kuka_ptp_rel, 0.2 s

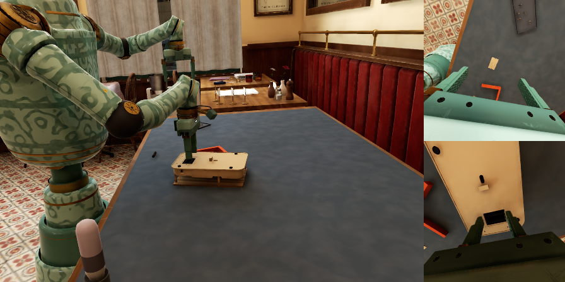R joints 50 10 -66 88 86 -122 121, 424 -17 91, 0 0 -100, -24 -97 0, 49. L joints 34 73 -19 116 131 -135 7, 380 417 285, 0 0 -100, 97 26 0, 110. Torso joints 372. Base. Camera 475 -1046 465, 2 95 -31, 100 -4 -6

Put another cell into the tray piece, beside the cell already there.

R: PTP_REL {A1 0.78, A2 0.18, A3 0.01, A4 0.82, A5 1.61, A6 -1.25, A7 1.32}
L: PTP_REL {A1 0.05, A2 0.00, A3 -0.04, A4 0.04, A5 0.03, A6 -0.02, A7 0.07}
